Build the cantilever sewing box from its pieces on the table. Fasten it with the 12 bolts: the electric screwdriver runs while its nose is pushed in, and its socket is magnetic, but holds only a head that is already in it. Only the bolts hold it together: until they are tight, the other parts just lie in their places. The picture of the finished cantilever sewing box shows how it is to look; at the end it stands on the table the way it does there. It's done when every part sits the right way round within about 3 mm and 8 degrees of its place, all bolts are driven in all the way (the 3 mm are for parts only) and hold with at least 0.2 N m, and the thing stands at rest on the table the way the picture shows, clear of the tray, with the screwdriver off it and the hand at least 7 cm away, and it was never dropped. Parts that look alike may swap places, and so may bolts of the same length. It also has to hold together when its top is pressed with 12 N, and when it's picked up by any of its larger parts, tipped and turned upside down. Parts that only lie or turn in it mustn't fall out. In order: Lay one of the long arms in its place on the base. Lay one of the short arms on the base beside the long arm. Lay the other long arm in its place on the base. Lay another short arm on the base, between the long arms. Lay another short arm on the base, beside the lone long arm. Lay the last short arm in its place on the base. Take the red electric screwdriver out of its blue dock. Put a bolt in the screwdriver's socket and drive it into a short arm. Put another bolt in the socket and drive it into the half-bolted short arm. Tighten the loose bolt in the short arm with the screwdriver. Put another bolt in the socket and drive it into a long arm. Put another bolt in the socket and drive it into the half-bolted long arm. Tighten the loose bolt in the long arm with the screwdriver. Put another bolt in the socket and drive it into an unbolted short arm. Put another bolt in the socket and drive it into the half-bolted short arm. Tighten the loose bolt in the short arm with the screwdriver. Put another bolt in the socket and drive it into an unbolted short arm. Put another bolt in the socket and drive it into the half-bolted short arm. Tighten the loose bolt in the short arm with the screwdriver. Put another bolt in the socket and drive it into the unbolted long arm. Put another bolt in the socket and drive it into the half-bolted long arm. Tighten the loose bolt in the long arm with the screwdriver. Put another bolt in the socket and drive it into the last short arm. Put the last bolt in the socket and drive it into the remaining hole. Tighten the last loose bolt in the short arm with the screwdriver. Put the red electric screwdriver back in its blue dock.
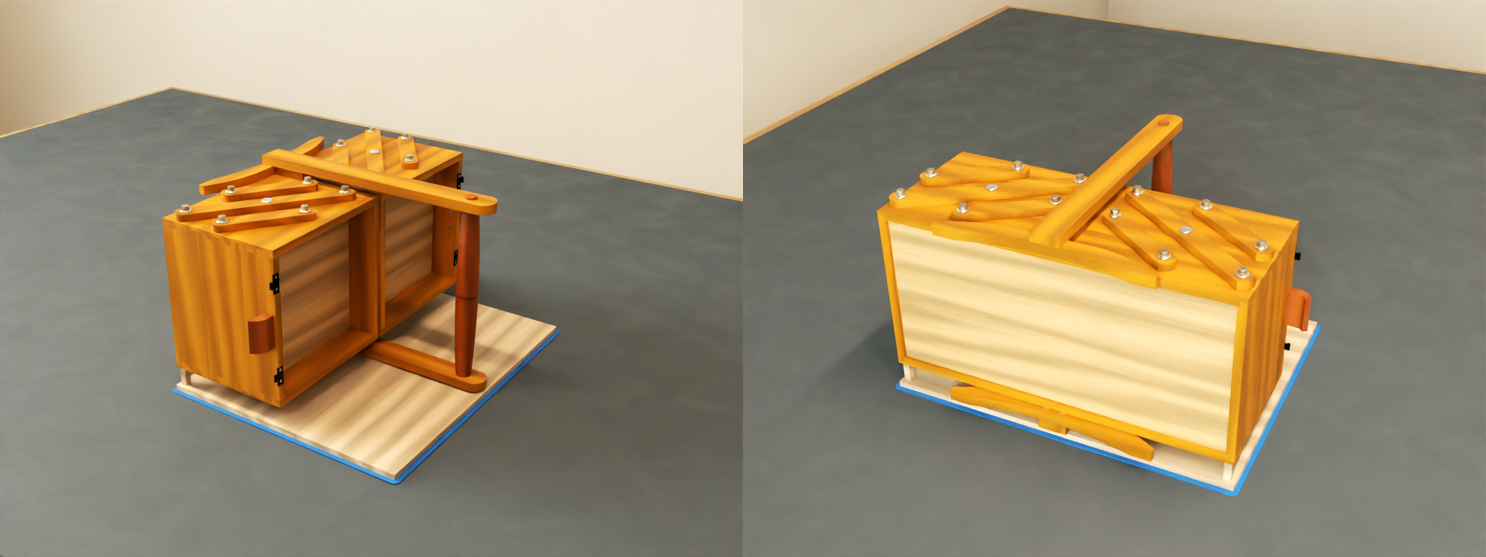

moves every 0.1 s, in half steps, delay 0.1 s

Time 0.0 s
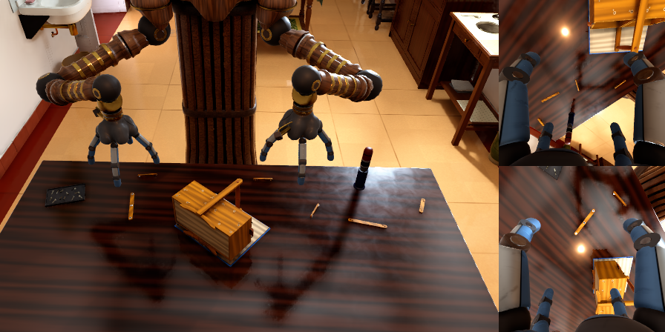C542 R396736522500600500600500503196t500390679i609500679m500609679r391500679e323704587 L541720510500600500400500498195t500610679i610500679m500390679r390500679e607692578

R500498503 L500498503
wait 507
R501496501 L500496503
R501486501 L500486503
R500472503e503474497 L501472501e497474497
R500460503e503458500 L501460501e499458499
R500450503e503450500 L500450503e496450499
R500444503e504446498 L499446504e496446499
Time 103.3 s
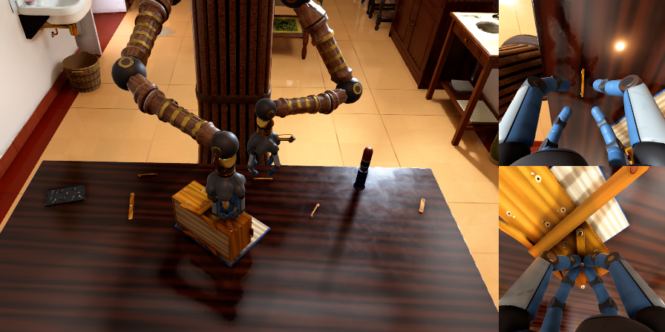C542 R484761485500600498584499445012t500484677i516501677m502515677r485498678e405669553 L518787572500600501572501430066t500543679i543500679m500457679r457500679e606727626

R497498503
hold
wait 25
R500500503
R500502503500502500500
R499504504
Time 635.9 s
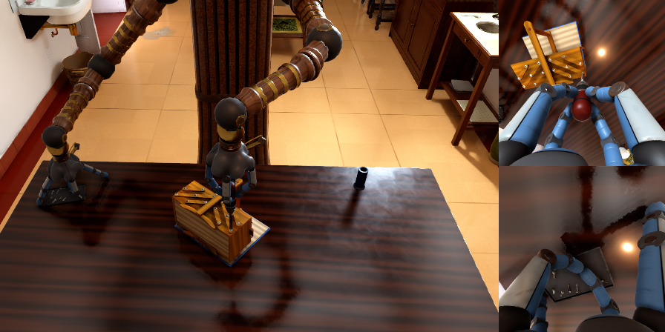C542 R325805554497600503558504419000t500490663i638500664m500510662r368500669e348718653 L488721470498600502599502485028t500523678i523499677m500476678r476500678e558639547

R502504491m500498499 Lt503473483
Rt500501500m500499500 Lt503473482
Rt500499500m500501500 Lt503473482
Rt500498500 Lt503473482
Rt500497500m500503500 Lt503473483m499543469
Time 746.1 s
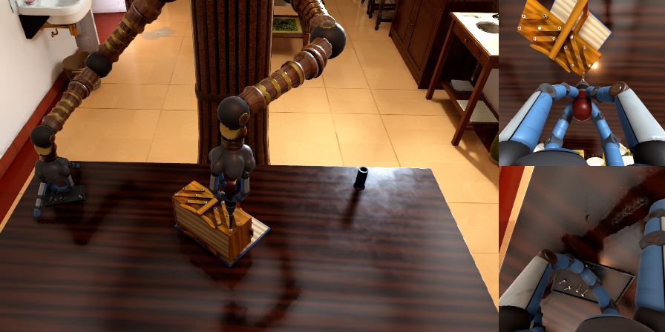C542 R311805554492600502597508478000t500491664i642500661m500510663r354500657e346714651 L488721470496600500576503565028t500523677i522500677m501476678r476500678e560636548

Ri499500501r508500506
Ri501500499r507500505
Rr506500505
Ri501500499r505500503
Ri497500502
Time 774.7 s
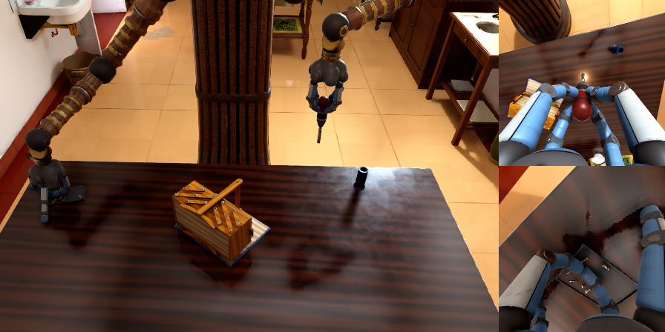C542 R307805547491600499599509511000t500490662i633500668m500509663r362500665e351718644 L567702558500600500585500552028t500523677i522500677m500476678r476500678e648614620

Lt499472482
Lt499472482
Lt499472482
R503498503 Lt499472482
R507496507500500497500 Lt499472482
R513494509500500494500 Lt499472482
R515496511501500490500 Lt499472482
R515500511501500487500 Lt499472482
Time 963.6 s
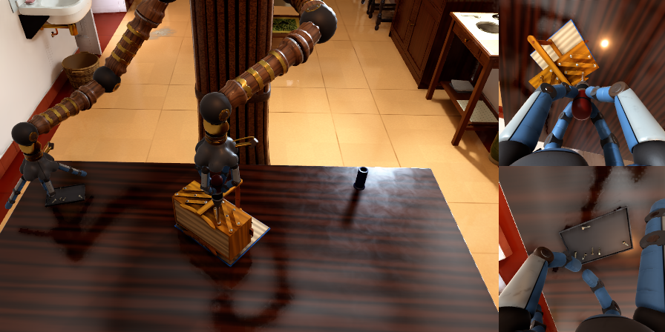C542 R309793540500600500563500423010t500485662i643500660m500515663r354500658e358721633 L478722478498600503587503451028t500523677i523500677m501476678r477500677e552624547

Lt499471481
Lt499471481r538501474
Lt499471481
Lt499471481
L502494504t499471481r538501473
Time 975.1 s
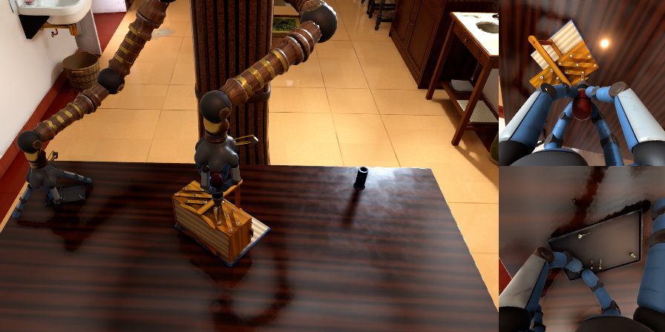C542 R311805540505600494566492425008t500486662i645500658m500514663r354500658e361724635 L478721478498600503587503451028t500523677i522500677m501476678r476500678e552623547

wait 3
R503498503
hold
hold
R503500503t500500501 Lm499541471
hold
Rt500500501m500499500 Lr538501473
Rt500504501m500495500
hold
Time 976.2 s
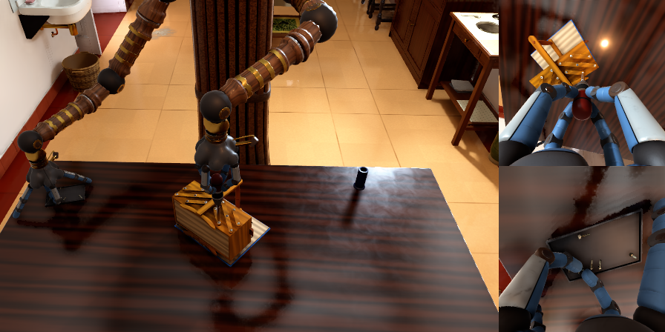C542 R311806540505600494566492425006t500488662i645500658m500513663r354500658e361724635 L478721478498600503587503451028t500523677i522500677m501476678r477500678e552623547

Rt500504501m500495500
Rt500500499m500498498
Ri495500504m500497497r505500504
Ri493500506r507500506
Rt500501499i492500506r508500506
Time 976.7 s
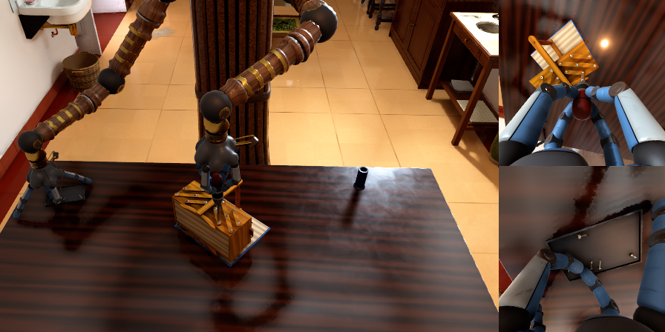C542 R312806540505600494566492425000t500490662i643500660m500510662r357500660e361724635 L478721478498600503587503451028t500523677i522500677m501476678r477500678e552623547

R501498501t500501500i493500505m500499499r508500506 Lm498541471
Ri494500505r507500505
Ri496500503
Ri496500503r503500502
Ri497500502
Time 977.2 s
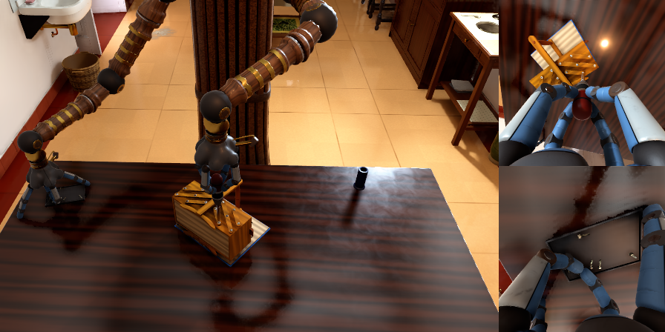C542 R312806540505600494566492425000t500490662i635500666m500510662r366500667e361724635 L478721478498600503587503451028t500523677i522500677m501476678r476500678e552623547

Rt500501499i497500502e536516470
hold
hold
hold
hold
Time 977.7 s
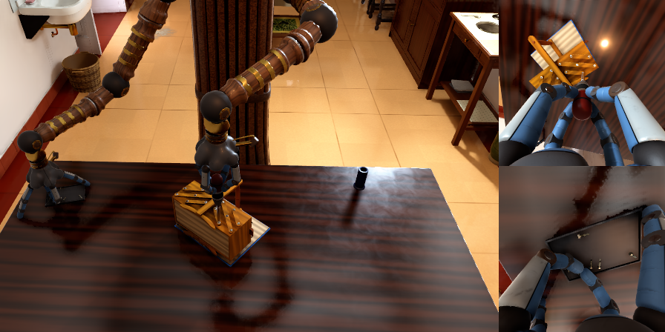C542 R312806540505600493566492425000t500490662i634500667m500510662r366500667e366727632 L478721478498600503587503451028t500523677i522500677m501476678r476500678e552623547

Ri497500502
hold
hold
R500496506
R498494514
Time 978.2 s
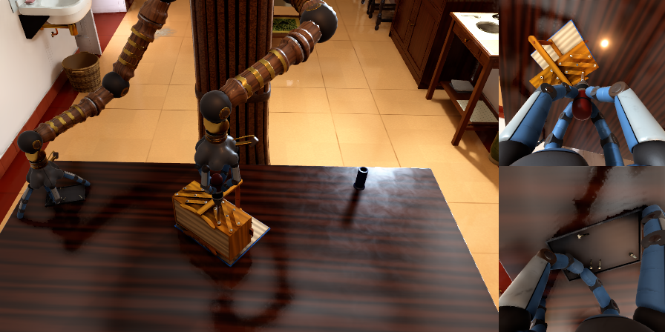C542 R312806540505600494566492425000t500490662i634500667m500510662r366500667e366727632 L478721478498600503587503451028t500523677i522500677m501476678r476500678e552623547

R494492521503500503500
R494494524507498507500
R495498523509498508500m500499500r501500501
R496502519507500507500
R498502511i499500500
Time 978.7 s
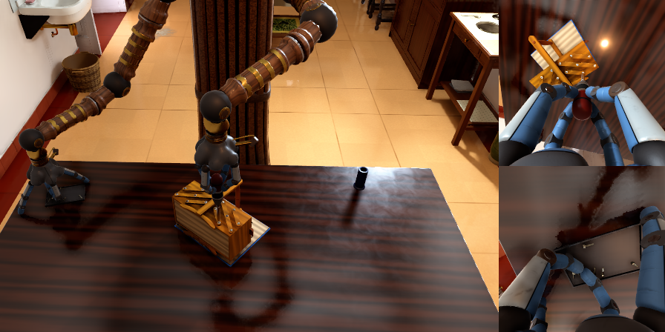C542 R310805546501600499566498425000t500490662i632500668m500510662r368500668e367728634 L478721478498600503587503451028t500523677i522500677m501476678r476500678e552623547

Rt500501500i501500499m500500499r500500499
R502500504t500499500m500501500r500499500
Rt500498500m500502500r500499500
Rt500497500m500503500
Rt500497500m500503500
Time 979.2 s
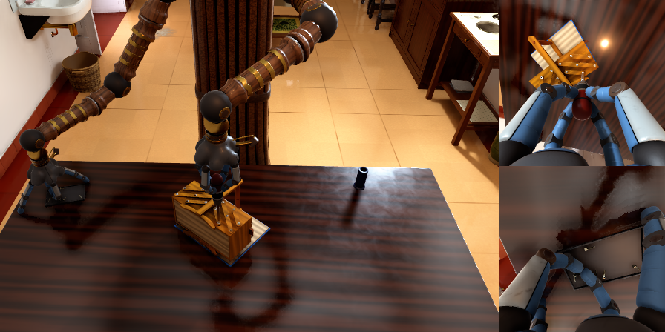C542 R309806546500600500566500425003t500489662i633501667m500512662r367501667e367728634 L478721478498600503587503451028t500523677i522500677m501476678r476500678e552623547

Rt500497500i500499500m500503500
Rr501499501
hold
Rr502499501
Lm499541471
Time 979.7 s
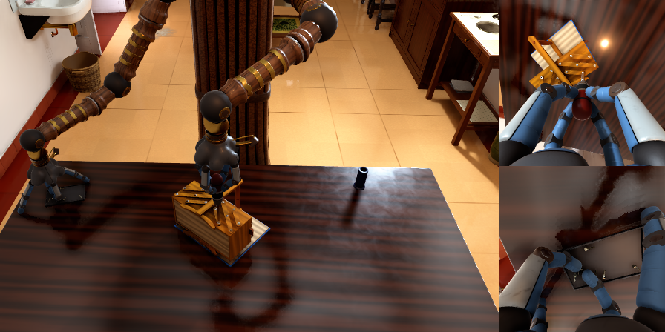C542 R309806546500600500566500425010t500486662i633501667m500515662r367501668e367728634 L478721478498600503587503451028t500523677i522500677m501476678r476500678e552623547

Ri500499501 Li464502476
R500498500
R496496496i500499500
R493496493r501499501
R491498495
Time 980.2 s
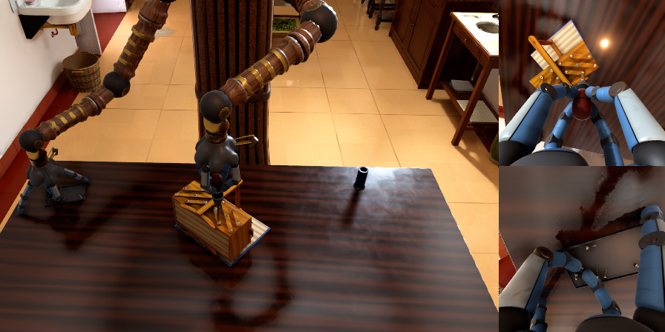C542 R308805546500600500566500425010t500486662i633500668m500515662r368500668e366727634 L478721478498600503587503451028t500523677i522500677m501476678r477500678e552623547

R491500495r500499500
hold
Ri499500501
Rr498499499
hold
Rr498500499
hold
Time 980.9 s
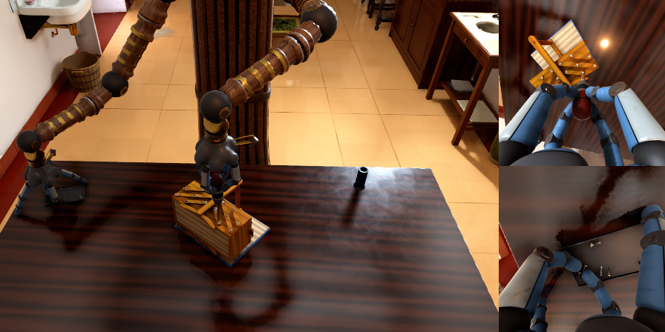C542 R307805544500600499566500425010t500486662i634500667m500515662r368499668e365726632 L478721478498600503587503451028t500523677i522500677m501476678r477500678e552623547

Ri498501501r499500499
Rr499500499
hold
Ri498501502
Ri497500502
Rr499501499
Ri498500501
Ri497500502
hold
Rr500500501
Ri497501502
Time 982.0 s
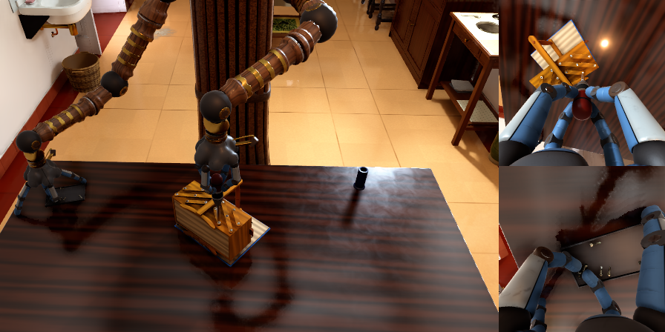C542 R307806544500600500566500425010t500486662i634500667m500515662r367500667e365726632 L478721478498600503587503451028t500523677i522500677m501476678r477500678e552623547

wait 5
Rr500500499
Ri496500502
hold
R501500501
hold
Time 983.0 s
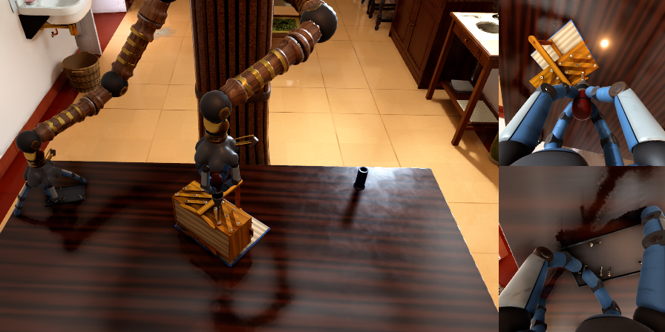C542 R307806544500600500566500425010t500486662i633501667m500515662r367500667e365726632 L478721478498600503587503451028t500523677i522500677m501476678r477500678e552623547

R501500501i496501503r501501501
Rr502501501
hold
Rt500503501i511500492m500497501r487500491
Rt500504501i512499491m500496501
R503500503t500504501i511499491m500495501
Rt500504500m500495500
Rt500504500m500495500
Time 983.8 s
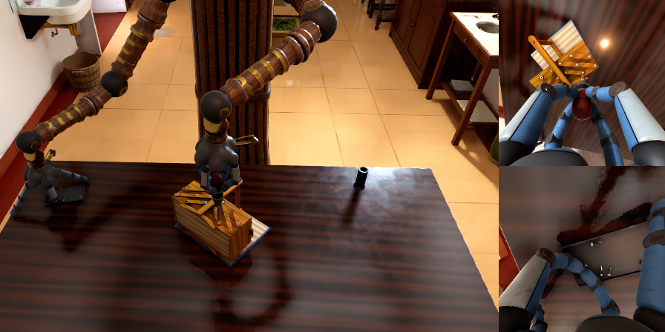C542 R307806544500600500566500425002t500490662i644500659m500511663r355500659e364726632 L478721478498600503587503451028t500523677i522500677m501476678r477500678e552623547

Rt500501500i500501500m500498499r499500499
Rt500502499i494500505m500497498r502500501
R503502503i493500506r503500503
Ri492500506r503500503
Ri493500506r501500501
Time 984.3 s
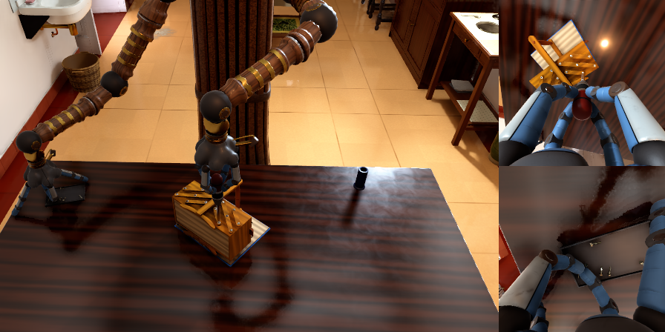C542 R307806544500600500566500425000t500492662i641500661m500508662r360500663e365726632 L478721478498600503587503451028t500523677i522500677m501476678r477500678e552623547

Ri493500505r502500501
Ri495500503e523506475 Li464501476m498541471
Ri499500500 Lt501471481
Ri497500502r504500503 Lt501471481
Rr506500504 Lt501471481m499541471
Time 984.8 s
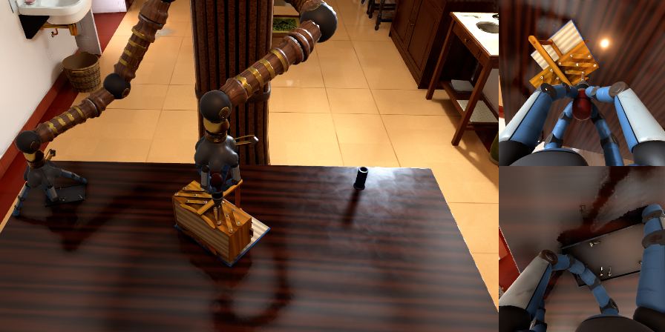C542 R307806544501600500566499425000t500492662i635500666m500508662r362500664e368727629 L478721478498600503587503451028t500523677i522500677m500476678r476500678e552623547

Lt501471481
Ri497500502 Lt501471481
Lt501471481
Lt501471481i464502476
Lt501471481
Lt501471481
Lt501471481
Lt501471481r538500473
Lt501471481
Lt501471481
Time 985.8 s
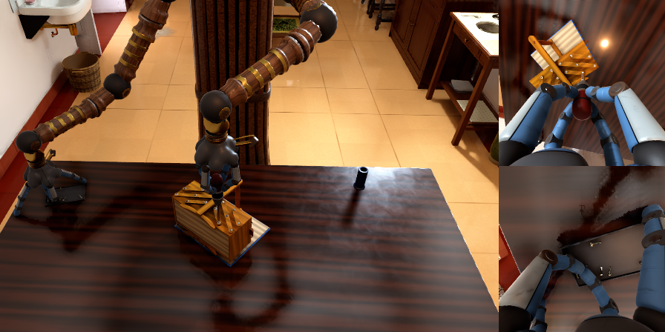C542 R307806544500600500566500425000t500492662i635500666m500508662r366500666e368727629 L478721478498600503587503451028t500523677i522500677m501476678r476500678e552623547

Lt501471481
Lt501471481
Lt501471481
Lt501471481
Lt501471481
Lt501471481
Lt501471481
Lt501471481
Lt501471481
Lt501471481
Lt501471481
Lt501471481
Lt501471481
Lt501471481
Lt501471481
Lt501471481
Lt501471481
Lt501471481
Lt501471481
Lt501471481
Lt501471481
Lt501471481
R503492503t500506495i498500502m500490493r502500502 L499488507500498500500t501471481
R504480504t500512489i495500503m500481484r504500503 L493474510500494503500t501471481
R514468499500502497500t500518483i493500504m500474474r508500505 L482468522498486509500t501471481
R527458492500504494500t500516486i494500504m500477478 L469476537496476516500t501471481e526482505
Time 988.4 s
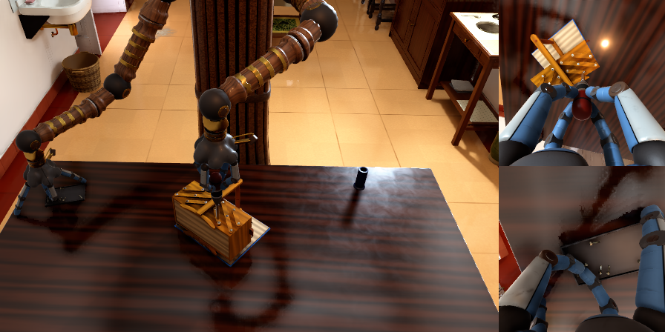C542 R307804544500600500566500425000t500493662i633500668m500507662r367500668e368727630 L477719479497600503588504453028t500523677i522500677m501476678r477500678e552622548

R547456481500506489500t500513488i492500504m501480482r506500504 L459484550498468523500t501471481
R564460472499510483500t500511491i494500503m501483486r505500503 L455486551500460527500t501471481r538501473
R575462466500512476500t500508493i498500501m501486489r502500501 L454490550501458528500t501471481e540494507
R579462464500514473500t500506495i504500498m501490493r498500498 L455496548503458530500t501471481
R581464463502514472500t500504497i507500496m501494496r494500496 L459506547506458532500t501471481e538508506
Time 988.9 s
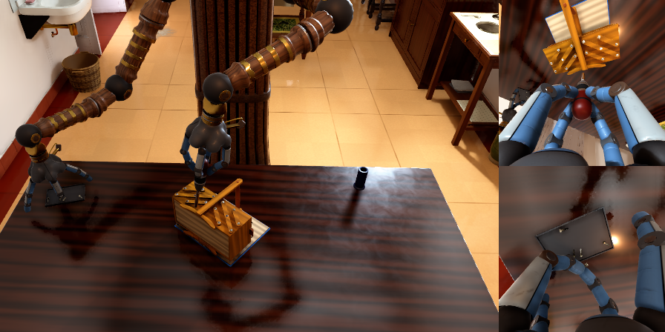C542 R321794538513599499559491420000t500493662i623500673m499507662r377500674e370727627 L465715490477597497596522483028t500523677i522500677m501476678r477500678e563616550

R583464463503514467500t500502498i508500495m501497497r491500495 L463516542507460534500t501471481
R585462464503516465500i509500495r491500495 L465522541510460534500t501471481
R584462466504518466500i507500495m500496497r493500495 L465524541511460535500t501471481e526526502
R581462466504516466500i505500497r496500497 L463526542513462533500t501471481
R579462464506516464500i503500498 L463526542514464535500t501471481
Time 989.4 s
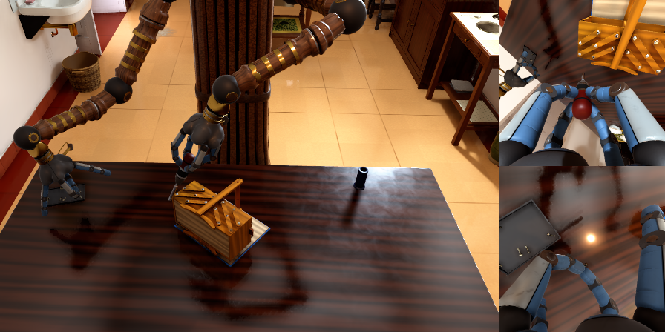C542 R345784528540592498542479412000t500493662i635500667m500507662r365500667e372725619 L452720501453587489585549522028t500523677i522500677m501476678r477500678e573618551

R579464464506514464500i502500498r498500498 L463526542515468533500t501471481
R577466467506512467500i504500497 L466524540514472529500t501471481
R574468467507512469500t500503498r499500499 L468522538514476526500t501471481e501538496
R577468467509512470500 L468522541512480525500t501471481e518582498
R581466466509512470500 L469520537512482522500t501471481
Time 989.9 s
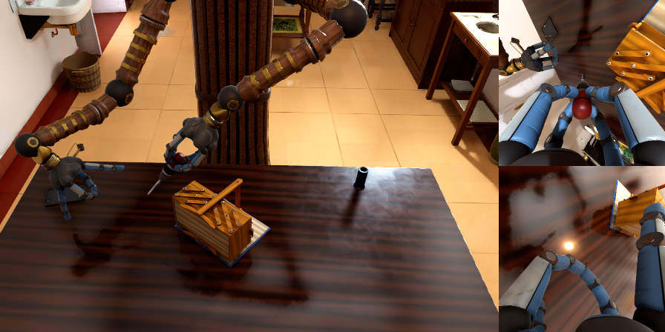C542 R366774518565576496523476406000t500493662i638500664m500507662r363500664e375723610 L441727510434573483558564551028t500523677i522500677m501476678r477500678e574623551

R581466469507510471500 L468514525511486518500t501471481
R572466472506508476500e512492478 L471508514506490514500t501471481e496566502
R561472475505506480500 L476504508t501471481
R552480480504506484500 L485500505t501471481
R545492487502504489500 L494498503t501471481
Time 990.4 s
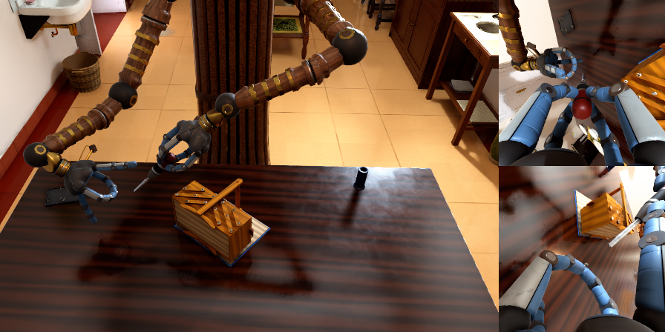C542 R387766509581559495509480403000t500493662i640500663m500507662r362500664e380722605 L433731515427565481542566562028t500523677i522500677m501476678r477500678e578644552

R539504493501502493500 Lt501471481
R531508496 Lt501471481
R520506502 Lt501471481
Lt501471481
R503500503 Lt501471481
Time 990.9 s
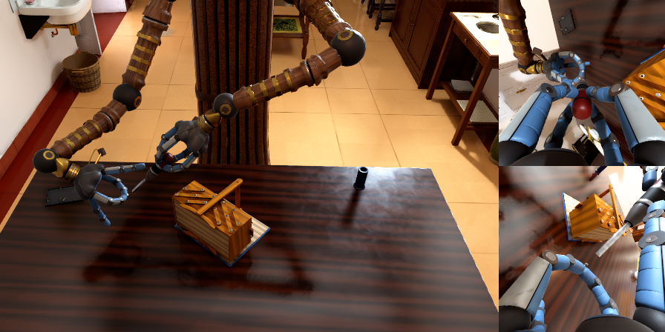C542 R396766507584554495506481402000t500493662i640500663m500507662r362500664e384724604 L432731515427565481542566562028t500523677i522500677m501476678r477500678e577644552

Lt501471481
Lt501471481
Lt501471481
Lt501471481
Lt501471481
Lt501471481
Lt501471481
Lt501471481
Lt501471481
Lt501471481
Lt501471481
Lt501471481
Lt501471481
Lt501471481
Lt501471481
Lt501471481
Lt501471481
Lt501471481
Lt501471481
Lt501471481
Lt501471481
Lt501471481
Lt501471481
Lt501471481
Lt502471481
Lt502471481
Lt502471481
Lt502471481
Lt502471481
Lt502471481
Lt502471481
Rm499497498 Lt502471481
Lt502471481
Lt502471481
Lt502471481
Lt502471481
L500498506t502471481
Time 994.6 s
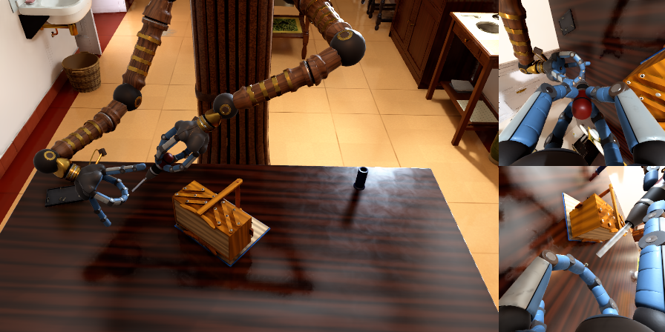C542 R396766507584554495506481402000t500493662i640500663m500507662r362500664e384724604 L432731515427565481542566562028t500523677i522500677m501476678r477500678e577644552

L495504506t502471481
L489508506t502471481i464501475
L486510506t502471481
L489508506t502471481
L492506503t502471481
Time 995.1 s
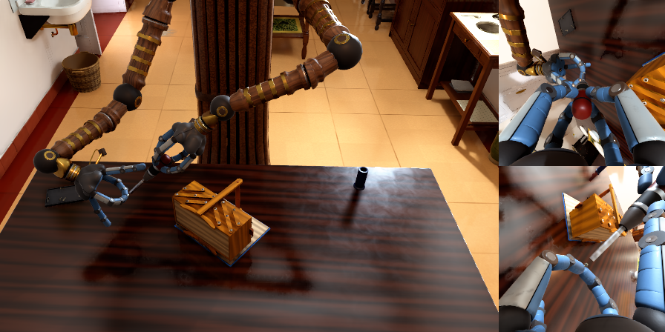C542 R396766507584554495506481402000t500493662i640500663m500507662r362500664e384724604 L429733516427565481542566562028t500523677i522500677m501476678r477500678e575647551

R502494504 L496502502t502471481
Lt502471481
Lt502471481
Lt502471481
L502498504t502471481
Lt502471481
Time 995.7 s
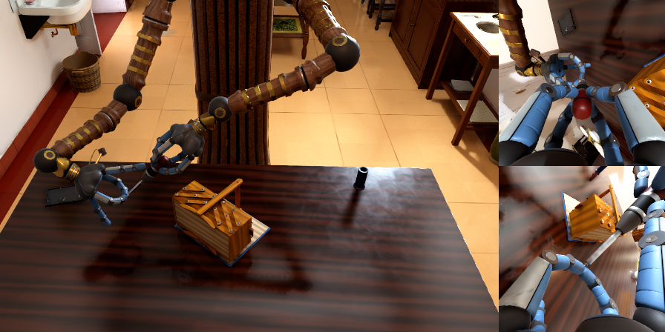C542 R396766507584554495506481402000t500493662i640500663m500507662r362500664e384724604 L427734516427565481542566562028t500523677i522500677m501476678r477500678e574649551

Lt502471481m498542470
Lt502471481
Lt502471481
Lt502471481
Lt502471481
Lt502471481
Lt502471481
Lt502471481
Rt500503497 Lt502471481
Lt502471481
Lt502471481
Lt502471481
Lt502471481
Lt502471481
Lt502471481
Lt502471481i464502475
Lt502471481r538500473
Lt502471481m499541470
Lt502471481
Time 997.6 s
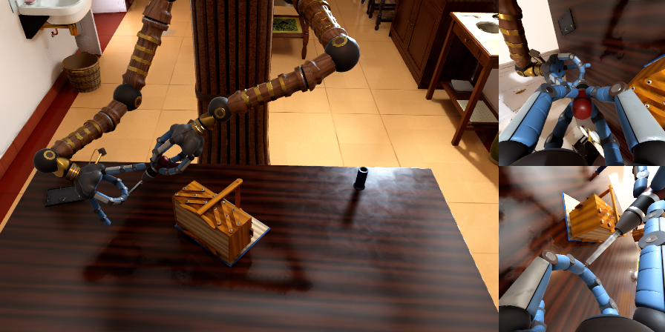C542 R396766507584554495506481402000t500493662i640500663m500507662r362500664e384724604 L427734516427565481542566562028t500523677i522500677m500476678r476500678e573649551

Lt502471481
Lt502471481
Lt502471481
Lt502471481
Lt502471481
L503498503t502471481
L499500501t502471481
L497502500t502471481
L499500501t502471481
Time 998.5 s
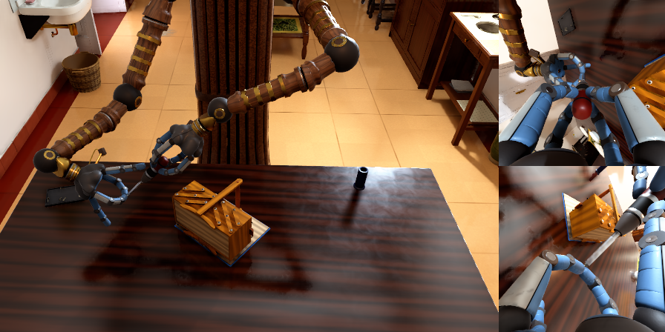C542 R396766507584554495506481402000t500493662i640500663m499507662r362500664e384724604 L427735515427565481542566562028t500523677i522500677m501476678r477500678e573649551

L500498503493506499500t502471481
L502498504483516498500t502471481
L503496503477522495500t502471481
R503498503m501497498 L503496503474524493500t502471481
L500496503474526493500t502471481
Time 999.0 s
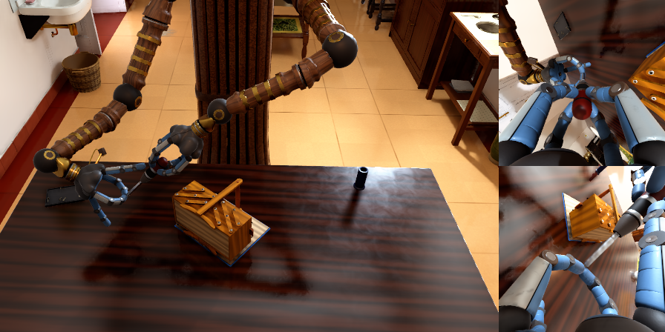C542 R396766507584554495506481402000t500493662i640500663m499507662r362500664e384724604 L426735515426565482551572547028t500523677i522500677m501476678r477500678e571645550

L501496501476526494500t502471481
Rt500504497i501500499m501496498 L503496503476524494500t502471481
Rm501495497r501500501 L503496503473524494500t502471481
Rt500503497m501497498 L502496504473526494500t502471481
L502496504476526494500t502471481
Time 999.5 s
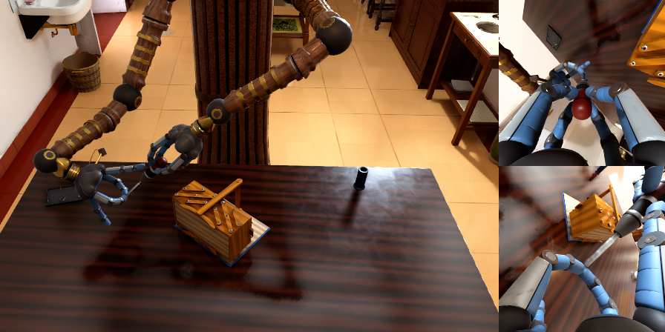C542 R396766507584554495506481402000t500493662i639500664m499507662r362500664e384724604 L426735515426566483564575514028t500523677i522500677m501476678r477500678e564633548

Rr499500500 L503498503476524494500t502471481
Rt500504497m501496498 L502498504476524494500t502471481
Ri502500498m501496497r501500500 L503496503476524494500t502471481
Rm501497498r498500498 L500496503476524494500t502471481
L502498504474524493500t502471481
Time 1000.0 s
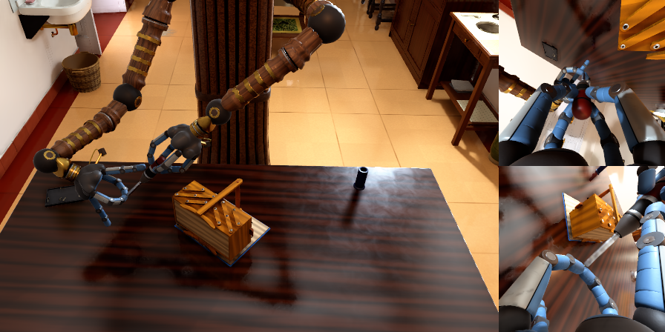C542 R396766507584554495506481402000t500493662i638500665m499507662r364500666e384724604 L426735515427567485568570481028t500523677i522500677m501476678r477500678e558624548

L502498504473526494500t502471481
Ri505500496 L500496503474526495500t502471481
L501496501476524494500t502471481
Rm500496497 L503498503480518495500t502471481m498542470
Rm500497498r495500496 Lt502471481
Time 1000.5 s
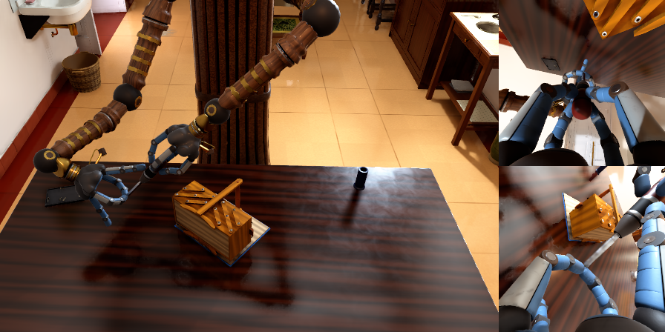C542 R396766507584554495506481402000t500493662i639500664m499507663r364500666e384724604 L426735514428568486564557449028t500523677i522500677m501476678r477500678e553619548

Lt502471481i464501475
L503496503t502471481
Lt502471481
Rm501497498 Lt502471481r537501474
L503496503500502500500t502471481
Lt502471481
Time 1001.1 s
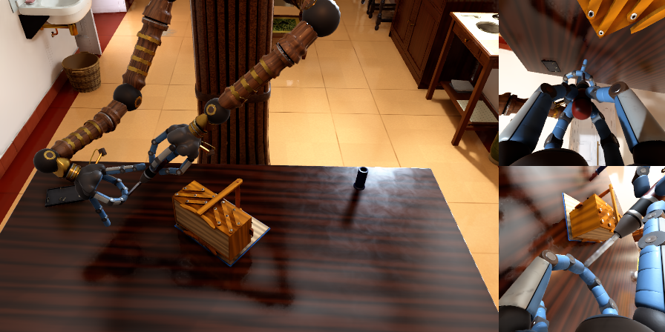C542 R396766507584554495506481402000t500493662i640500663m499507663r361500663e384724604 L426735515428568486564556447028t500523677i522500677m501476678r477500678e553619548

Lt502471481
L502498504t502471481
Lt502471481
Lt502471481
Lt502471481
Lt502471481
Lt502471481
Lt502471481
Lt502471481
Lt502471481
L503498503506494503500t502471481
L503498503514486505500t502471481
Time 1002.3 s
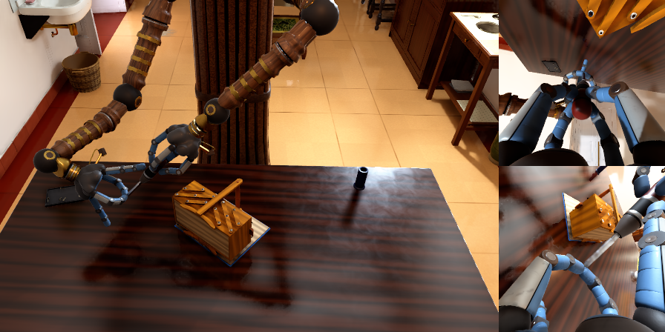C542 R396766507584554495506481402000t500493662i640500663m499507663r361500663e384724604 L426735515428569486564556447028t500523677i522500677m501476678r477500678e552618548

L503498503521480506500t502471481
L503498503523476508500t502471481
L502498504523476508500t502471481
Rm501495497 L502500504526476507500t502471481
Rt500505496i501500499m501494496r499500499 L500498503526476507500t502471481
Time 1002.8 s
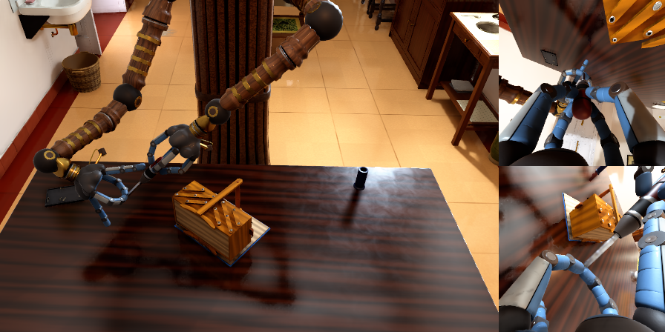C542 R396766507584554495506481402000t500493662i640500663m499507663r361500663e384724604 L426735514428567485568567471028t500523677i522500677m501476678r477500678e556622548

L502500504526474507500t502471481
Rt500506495i500500499m501493495r499500499 L503500506521478506500t502471481
Rt500505496i501500499m501494496 L504498504514486505500t502471481
R504498501t500502498i502500499m500497498r499500499 L502498504507492504500t502471481
Rt500499500i503500498m500499500r499500499 Lt502471481
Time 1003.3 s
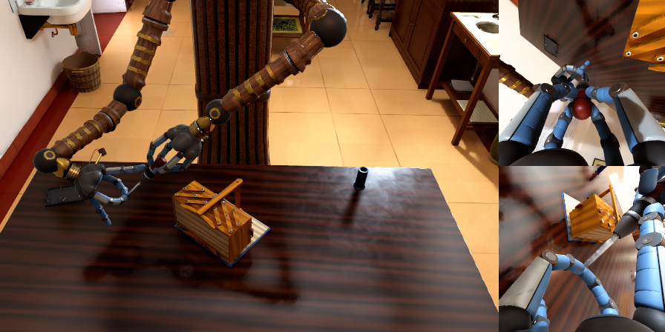C542 R396766507584554495506481402000t500493662i636500666m499507663r363500665e384724604 L426735514427567484567574500028t500523677i522500677m501476678r477500678e559627548

Rm500501500 Lt502471481
Rt500498500m500502500 Lt502471481
Rt500498500m500503500 Lt502471481i463502475
Rt500497500m500504500 Lt502471481
Rt500494500i503500498m501507500r493500495 Lt502471481
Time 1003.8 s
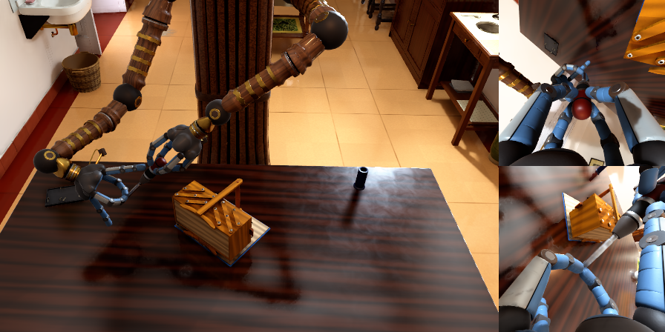C542 R396766507584554495506481402000t500491663i639500664m499509663r366500667e384724604 L426736515427566484567574502028t500523677i522500677m500476678r476500678e560629548

Ri505500496r494500495 Lt502471481
Ri505500496r494500495 Lt502471481
Ri505500496r493500494 Lt502471481
Lt502471481
Ri502500498 Lt502471481
